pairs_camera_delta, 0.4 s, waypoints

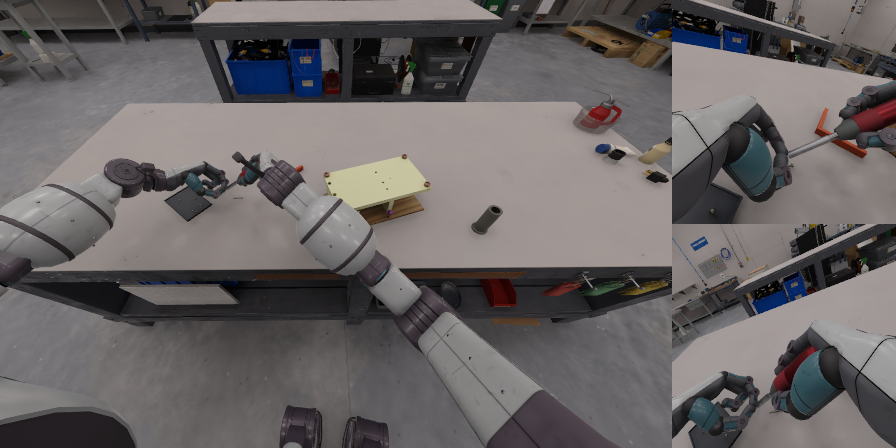R -276 -148 691, -78 19 60, 26 -77 58, 24, tips 22 35 153, 34 78 155, 9 79 154. L -376 -114 764, 72 48 51, -10 79 -60, 0, tips 24 -50 133, 28 -64 135, 9 -55 81. Base. Head 8 54. Camera 600, 0 -59 -81

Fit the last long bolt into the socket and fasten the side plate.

R: position x=+0 y=+0 z=-1 grip=-15 thumb thumb_x=+5 thumb_y=+27 thumb_z=-9 index index_x=-2 index_y=-16 index_z=-6 middle middle_x=+0 middle_y=-9 middle_z=-4 | L: position x=+3 y=-2 z=+3 thumb thumb_x=+1 thumb_y=-4 thumb_z=-2 index index_x=+0 index_y=+3 index_z=-2 middle middle_x=+0 middle_y=+0 middle_z=+1 | base forward=+0 left=+0 turn_left=+0.0 | head pan=-0.2 tilt=+0.0
